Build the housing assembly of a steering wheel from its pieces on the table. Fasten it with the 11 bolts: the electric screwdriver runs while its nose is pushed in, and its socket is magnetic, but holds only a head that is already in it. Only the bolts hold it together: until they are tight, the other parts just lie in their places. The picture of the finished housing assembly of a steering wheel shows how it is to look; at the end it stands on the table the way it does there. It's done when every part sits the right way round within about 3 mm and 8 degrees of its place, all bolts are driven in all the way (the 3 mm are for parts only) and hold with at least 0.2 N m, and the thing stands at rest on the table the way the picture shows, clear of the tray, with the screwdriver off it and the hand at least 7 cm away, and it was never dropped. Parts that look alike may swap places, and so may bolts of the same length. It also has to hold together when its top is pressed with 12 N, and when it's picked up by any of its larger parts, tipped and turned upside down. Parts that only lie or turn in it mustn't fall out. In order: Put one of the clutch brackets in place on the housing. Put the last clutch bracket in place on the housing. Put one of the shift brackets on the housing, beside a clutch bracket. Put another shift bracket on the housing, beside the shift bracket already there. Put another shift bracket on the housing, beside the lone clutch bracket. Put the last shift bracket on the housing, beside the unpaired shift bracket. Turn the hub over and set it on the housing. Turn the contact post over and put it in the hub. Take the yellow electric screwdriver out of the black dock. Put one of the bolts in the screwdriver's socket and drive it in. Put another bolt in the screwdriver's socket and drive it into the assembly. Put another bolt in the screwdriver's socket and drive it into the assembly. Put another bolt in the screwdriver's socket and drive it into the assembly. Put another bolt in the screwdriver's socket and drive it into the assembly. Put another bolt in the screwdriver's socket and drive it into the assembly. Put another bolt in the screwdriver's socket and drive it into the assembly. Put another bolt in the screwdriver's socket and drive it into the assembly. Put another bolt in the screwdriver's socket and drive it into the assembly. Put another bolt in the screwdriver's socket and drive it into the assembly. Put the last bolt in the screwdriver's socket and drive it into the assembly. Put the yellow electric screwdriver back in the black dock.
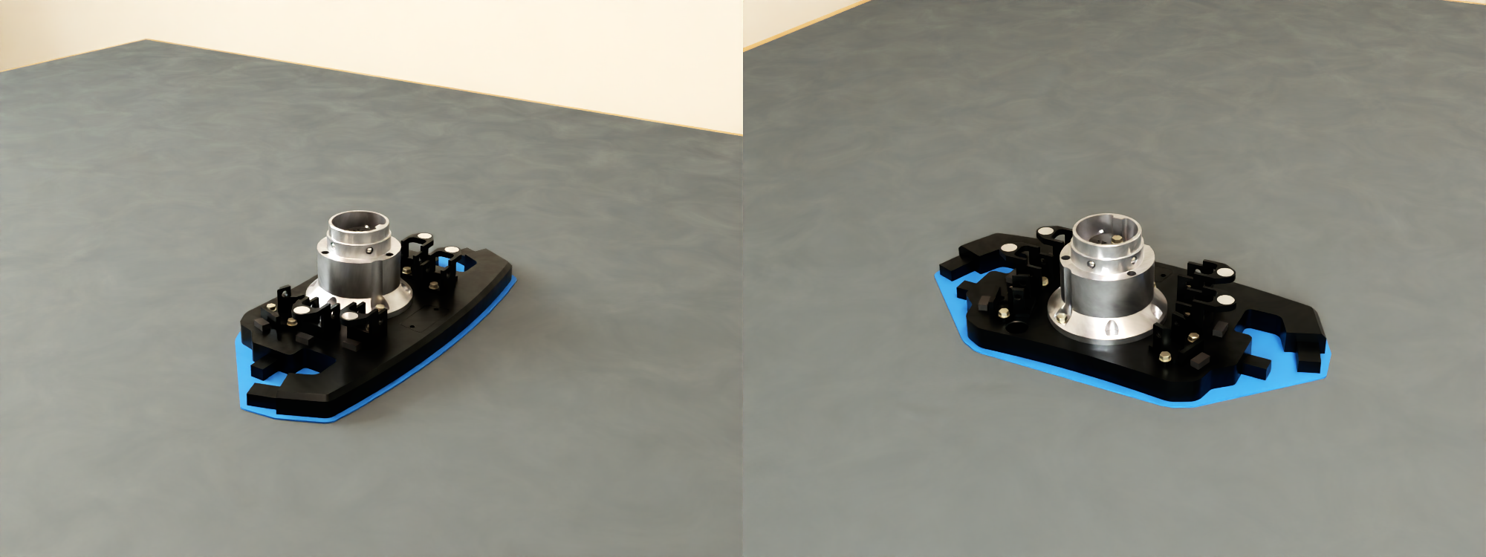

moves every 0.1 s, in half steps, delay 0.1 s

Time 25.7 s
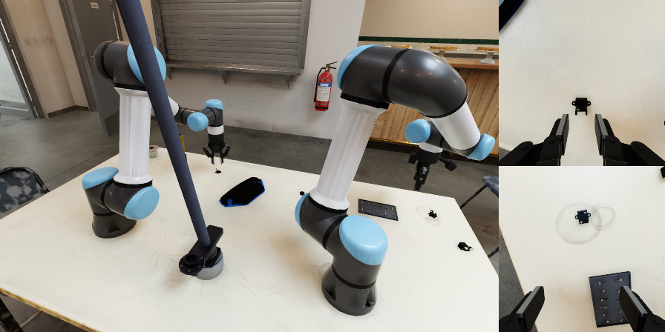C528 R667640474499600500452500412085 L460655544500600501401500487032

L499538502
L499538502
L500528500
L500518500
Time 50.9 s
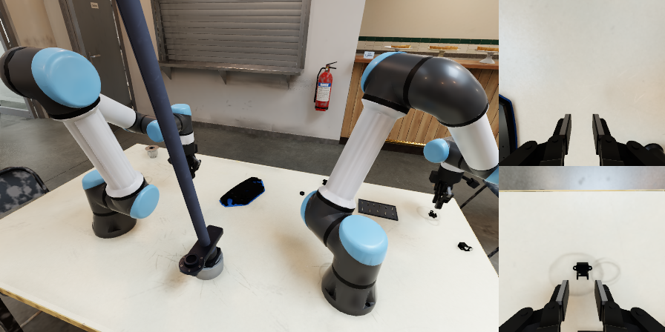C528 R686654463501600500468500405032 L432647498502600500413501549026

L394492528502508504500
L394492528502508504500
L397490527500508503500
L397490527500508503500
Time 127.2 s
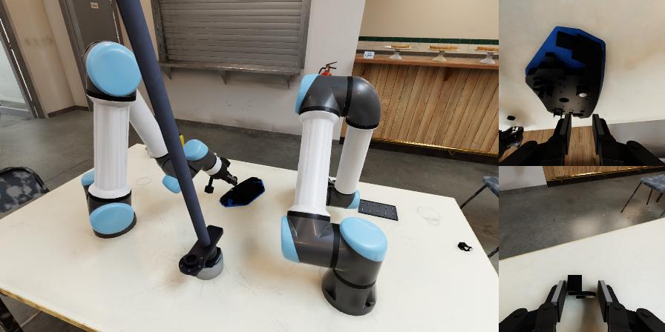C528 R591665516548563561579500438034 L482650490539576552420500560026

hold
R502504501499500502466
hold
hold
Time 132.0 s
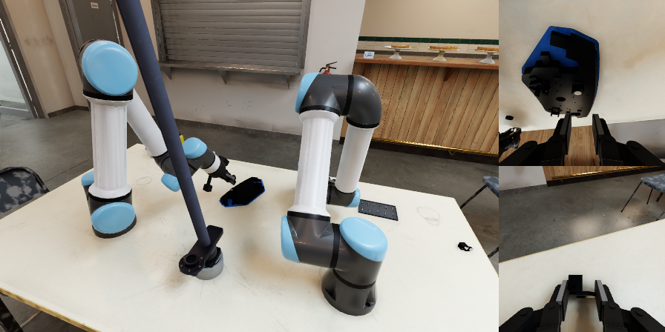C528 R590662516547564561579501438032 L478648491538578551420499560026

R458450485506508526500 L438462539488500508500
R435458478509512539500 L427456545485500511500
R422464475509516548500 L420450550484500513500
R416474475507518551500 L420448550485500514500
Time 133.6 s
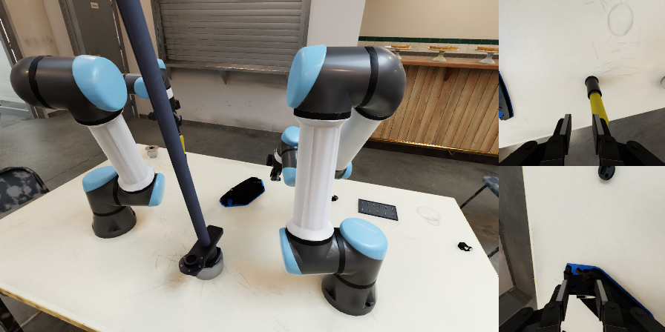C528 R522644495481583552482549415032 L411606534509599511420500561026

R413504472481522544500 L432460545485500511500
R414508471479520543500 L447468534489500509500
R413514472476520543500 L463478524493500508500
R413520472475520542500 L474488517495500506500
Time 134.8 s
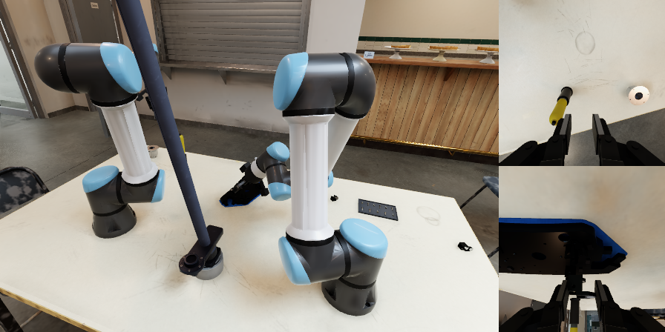C528 R489653484449577538441501419032 L395597544500600501420500560026

hold
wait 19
R500504500
R499516502498500499500
R499524502500500497500
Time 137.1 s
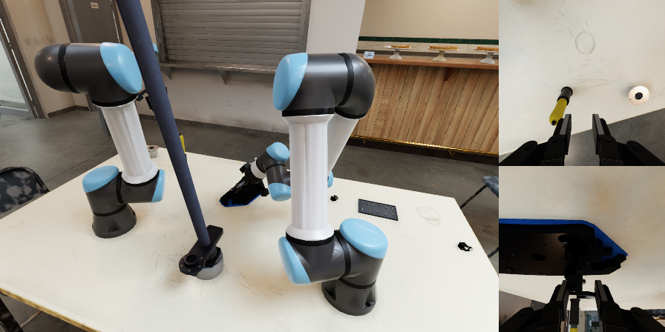C528 R489655484449578538441501419032 L395597544500600501420500560026

R500526503
R500524503
R499516502
R500510500
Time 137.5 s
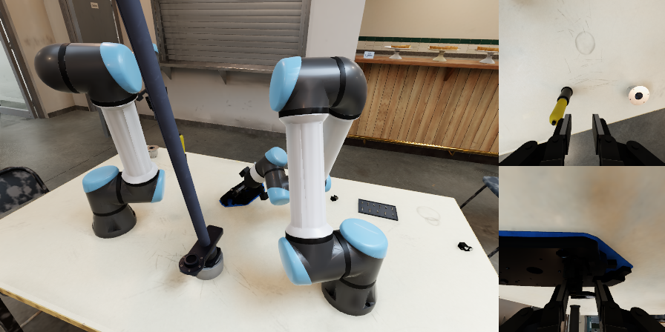C528 R488660485450578538441502419032 L395597544500600501420500560026

R500506500
R500506500
hold
hold
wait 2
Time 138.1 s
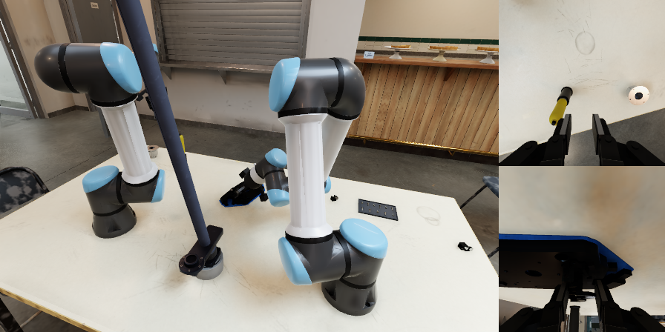C528 R488660484450578538441502419032 L395597544500600501420500560026

hold
hold
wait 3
R500500500500500500514
R500500500500500500508
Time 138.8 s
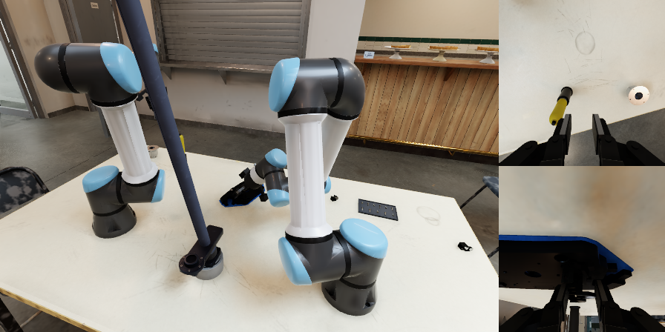C528 R488660484450578538441502419037 L395597544500600501420500560026

hold
hold
hold
R500492500
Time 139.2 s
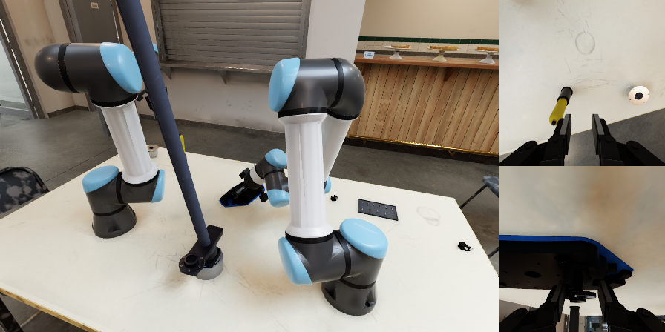C528 R488660484450578538441502419040 L395597544500600501420500560026

R500484500
R501468498
R505454497
R507458495
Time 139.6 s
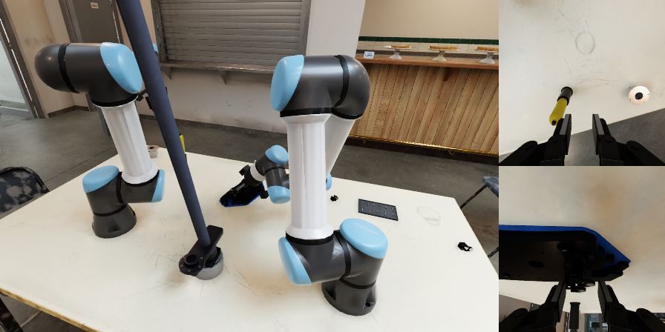C528 R489655484450578538441502419040 L395597544500600501420500560026

R505474494
R503488497
L500500500
hold
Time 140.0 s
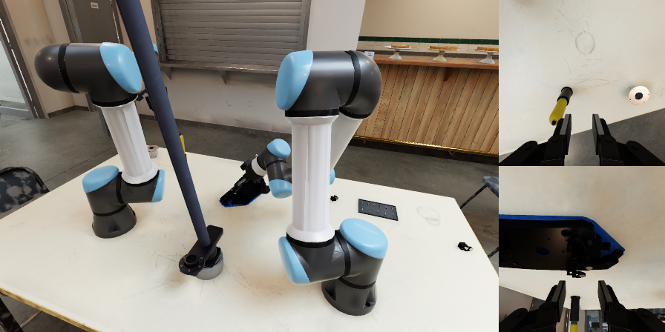C528 R490650483450578538441502419040 L395597544500600501420500560026

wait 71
R506500500498500499500
R520500501496502499500
R536498502493504496500
R552500500490506494500
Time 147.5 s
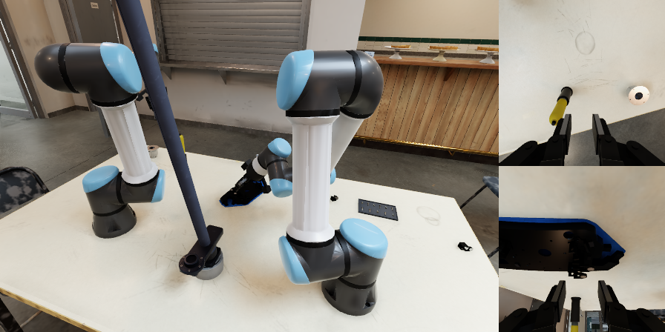C528 R493651483451579537441501420040 L395597544500600501420500560026

R571498500487508494492
R587496501484512491500
R595490503482514490500
R598488503482514487500
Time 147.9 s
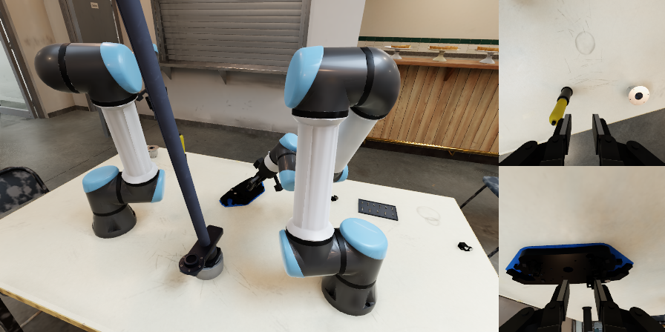C528 R507650484456584533436496423032 L395597544500600501420500560026

R601488503482514487500
R601490500482514487500
R601490500482514487500
R601488503483514486500
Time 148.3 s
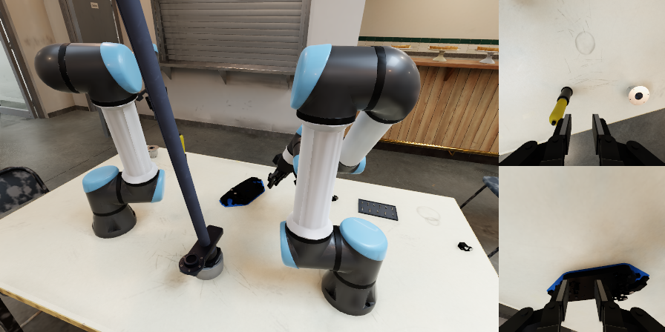C528 R531648484467591525427492432032 L395597544500600501420500560026

R600488504483514486500
R598492503483514486500
R602494504483516486500
R602494504485516484500
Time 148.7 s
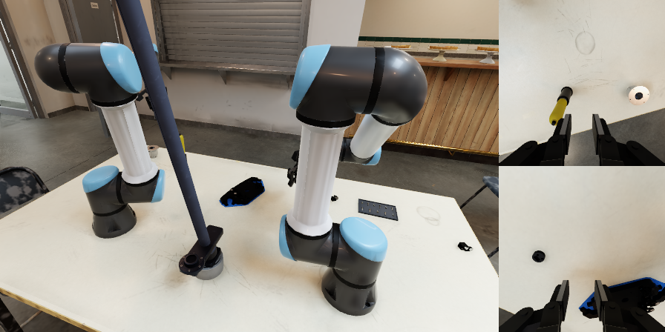C528 R553645484477596517419491441032 L395597544500600501420500560026

R601496505485516484500
R601498505485514484500
R600502504485514484500
R600510504486516483500
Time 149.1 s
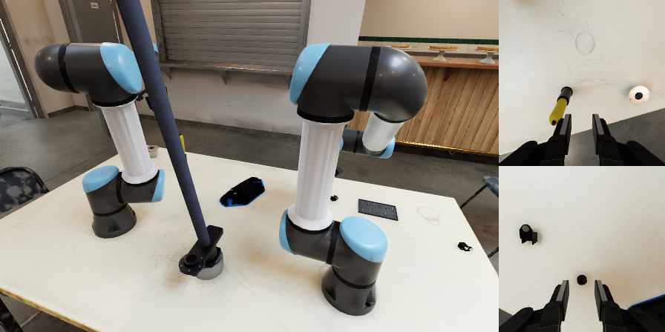C528 R574645485489599508413494452032 L395597544500600501420500560026

R592522503487516484500
R570528502490512487500
R544530504495508490500
R519526503
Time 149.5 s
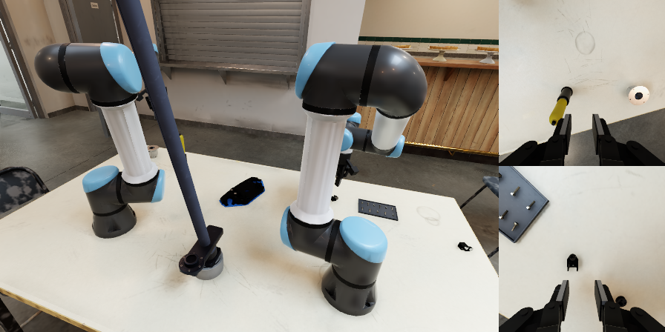C528 R591649486498600501408498461032 L395597544500600501420500560026

R504518501498500496500
R500508500
R500502500
hold
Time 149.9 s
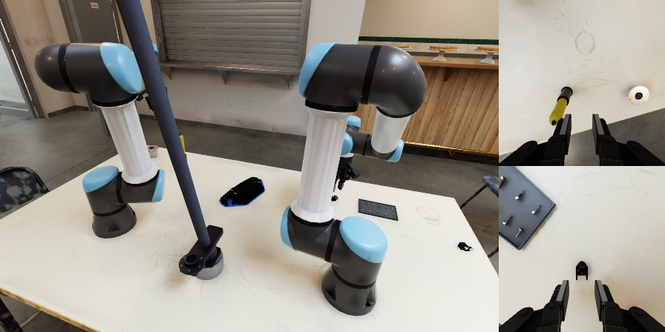C528 R593653486500600500408500462032 L395597544500600501420500560026

hold
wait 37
R500508500502500501500
R500516500502502501500
R500528500
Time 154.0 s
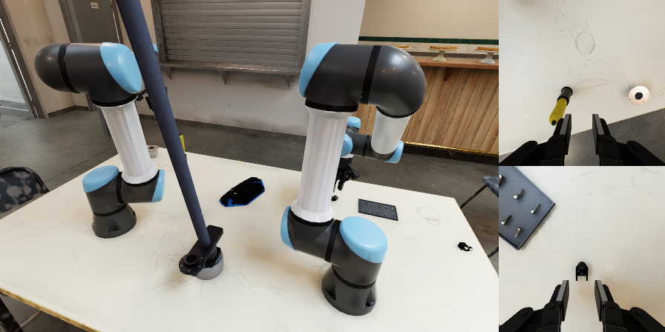C528 R593654486500600500407500462032 L395597544500600501420500560026

R500536500
R500534500
R500526500
R500516500
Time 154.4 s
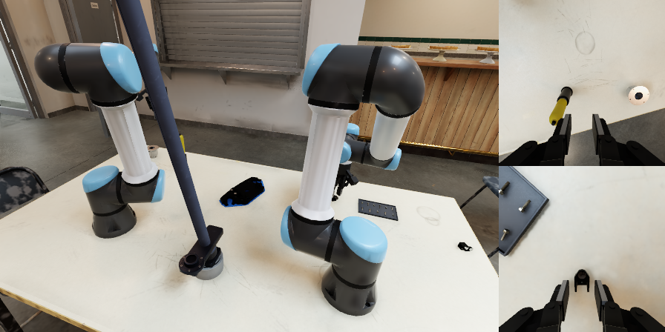C528 R593661486499600500407500462032 L395597544500600501420500560026

R500510500
R500506500
R500504500
hold
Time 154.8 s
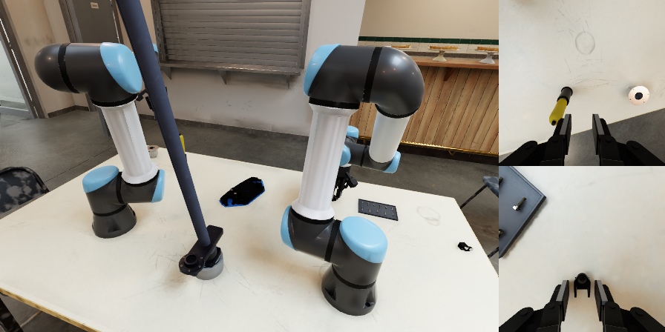C528 R593663486500600500407500462032 L395597544500600501420500560026

hold
R500500500500500500468
hold
hold
hold
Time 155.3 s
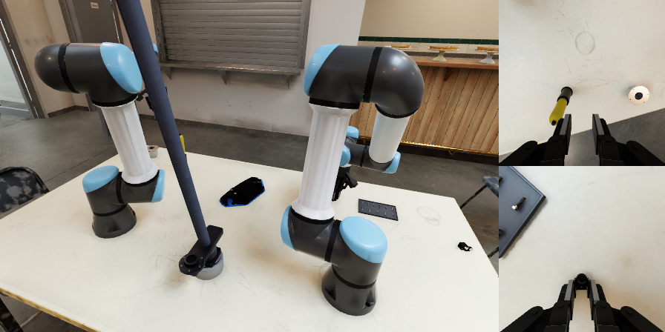C528 R593663486500600500407500462018 L395597544500600501420500560026

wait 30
R500498500
R500484500
R499468502
R487454502500490500500
R472446508500478500500
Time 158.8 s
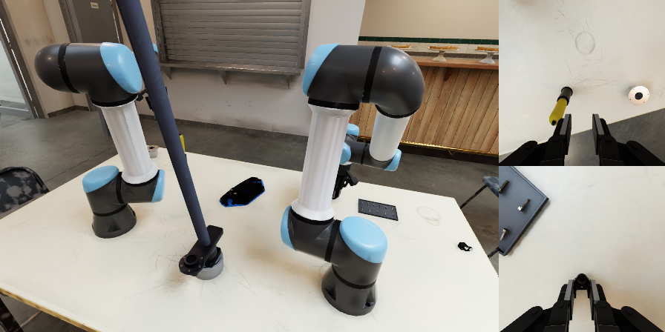C528 R592658486500600500408500461018 L395597544500600501420500560026

R444450515500462500500
R418460522500446500500
R406468527500438500500
R403476527500438500500
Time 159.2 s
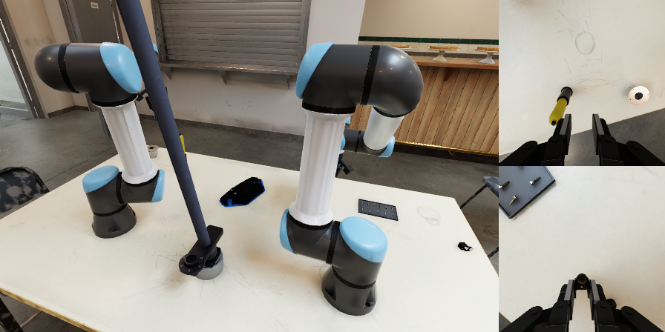C528 R578648490501600501425501433018 L395597544500600501420500560026

R400482527499438502500
R397484527499438502500
R397486527500436503500
R397490525500436503500
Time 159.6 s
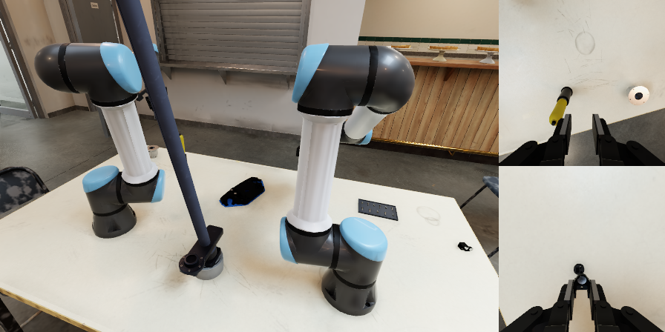C528 R556644496501600500464500407018 L395597544500600501420500560026

R396492526502438501500
R396494526500438500500
R397498527499438502500
R401502529500438503500
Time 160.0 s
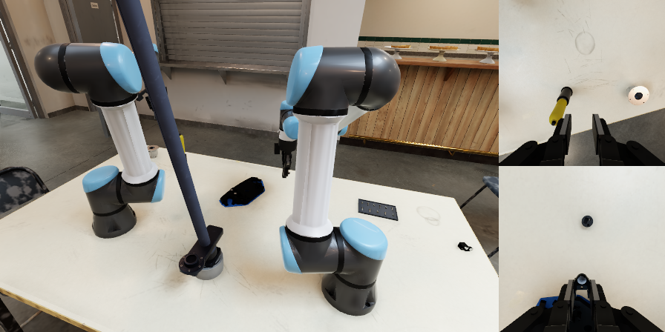C528 R534642501501600500512500401018 L395597544500600501420500560026

R400506530500438503500
R399510532502438501500
R400518530502438501500
R404524525500438503500
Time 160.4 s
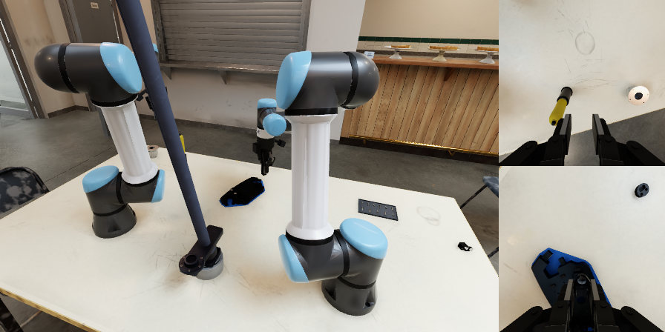C528 R512644508501600500556499417018 L395597544500600501420500560026

R426530518499452502500
R453534512502466501500
R476532506502482501500
R493524502
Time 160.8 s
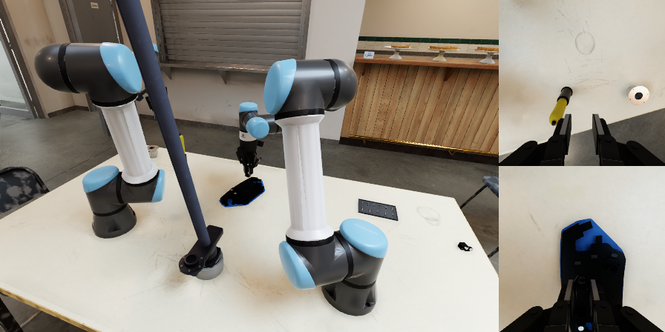C528 R498650511501600500580499440018 L395597544500600501420500560026

R502514501
hold
hold
hold
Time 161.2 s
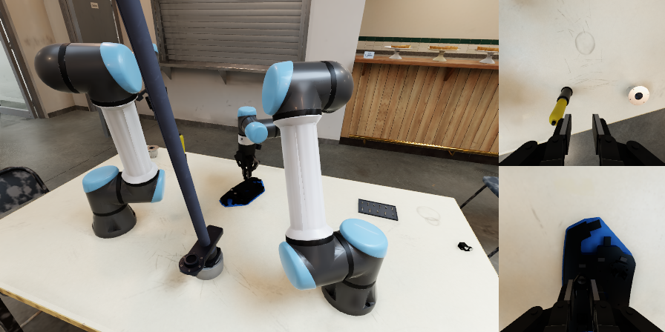C528 R497653511500600500580500440018 L395597544500600501420500560026

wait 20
R500508500
R500518497
R500524497
R500524500
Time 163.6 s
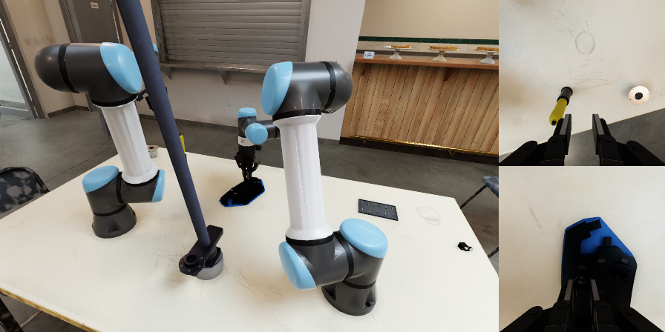C528 R497655511501600500580499440018 L395597544500600501420500560026

R500522500
R500516500
R500508500
R500504500
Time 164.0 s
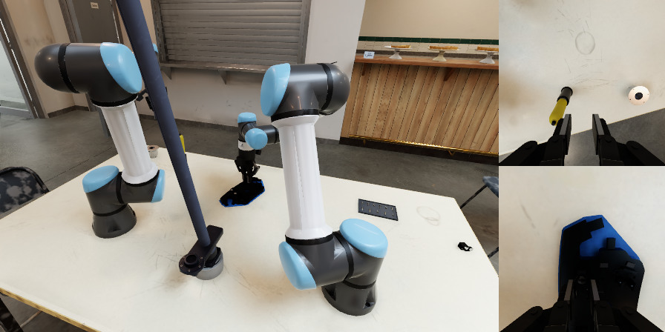C528 R497659511501600500580500440018 L395597544500600501420500560026

hold
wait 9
R500502500500500500514
R500502500500500500508
hold
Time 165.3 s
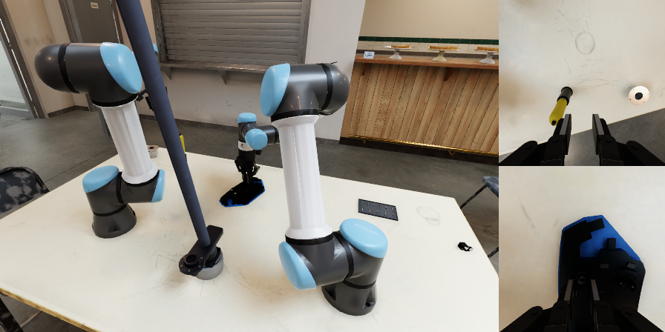C528 R497659511501600500580499440033 L395597544500600501420500560026

hold
R500496500
R500490500
R500480500
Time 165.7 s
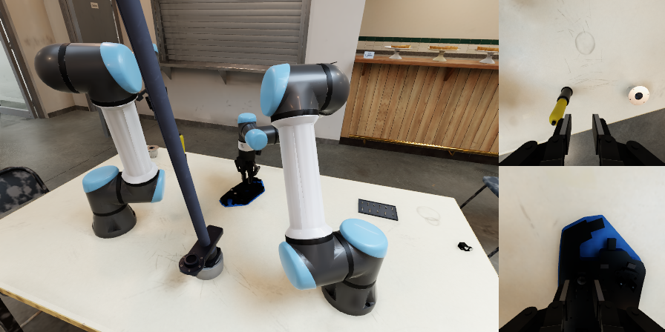C528 R497659511501600500580499440026 L395597544500600501420500560026

R500464500
R501456498
R501462498
R500478500
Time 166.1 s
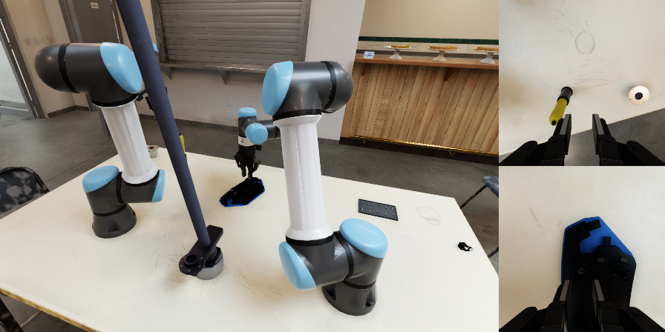C528 R498651511500600500580500440026 L395597544500600501420500560026

hold
hold
R500500500
hold
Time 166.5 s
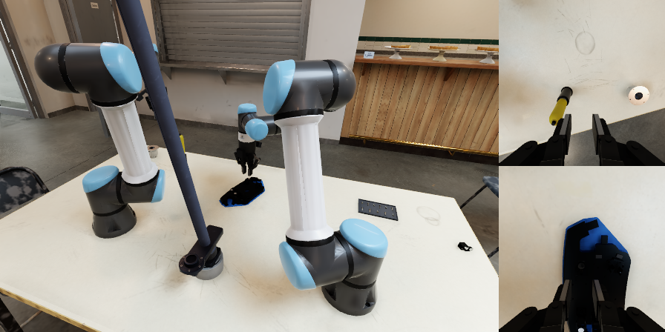C528 R498649511501600500580499440026 L395597544500600501420500560026

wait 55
R510498495500502500500
R522498487500504500500
R538498480500506500500
R555498473500510500500
